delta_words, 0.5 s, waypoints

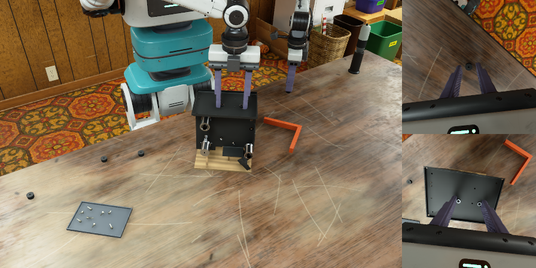R 83 587 872, 0 100 0, 99 0 -11, 64. L 342 766 1259, 0 100 1, 21 -1 98, 36. Base. Camera 798, 0 63 78, 100 1 0

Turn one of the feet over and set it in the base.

R down 2 tipaway 0 close 10 L down 4 B500500500
